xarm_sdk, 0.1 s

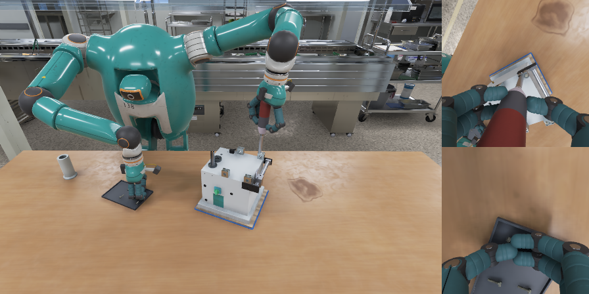R 425 43 1, 1 0 -100, 100 0 1, 0, tips 0 -6 129, 12 3 130, -12 4 130. L 406 448 265, -13 -8 -99, 83 54 -15, 21, tips 0 19 128, 12 -17 130, -12 -21 129. Base. Camera 1057 323 607, -84 0 -54, 0 100 0
right.set_servo_cartesian([425.0, 43.3, 1.5, 179.6, 0.1, 90.2])
right.set_gripper_position(0)
right.move_thumb(0.0, -6.5, 128.5)
right.move_index(11.5, 3.3, 129.6)
right.move_middle(-11.5, 4.0, 129.8)
left.set_servo_cartesian([406.0, 448.3, 265.3, -171.2, 0.0, 123.3])
left.set_gripper_position(141)
left.move_thumb(0.0, 19.4, 128.3)
left.move_index(11.5, -16.7, 130.1)
left.move_middle(-11.5, -20.7, 129.3)
base.move(0.0, 0.0, 0.0)

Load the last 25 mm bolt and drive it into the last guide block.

right.set_servo_cartesian([425.0, 43.2, 3.5, 179.8, 0.1, 90.2])
right.move_thumb(0.0, -5.4, 127.9)
right.move_index(11.5, 2.2, 129.2)
right.move_middle(-11.5, 3.4, 129.8)
left.set_servo_cartesian([405.9, 448.3, 260.3, -171.0, -0.1, 123.3])
left.set_gripper_position(41)
left.move_thumb(0.0, 7.7, 122.1)
left.move_index(11.5, -5.7, 124.3)
left.move_middle(-11.5, -10.5, 123.6)
base.move(0.0, 0.2, 0.0)
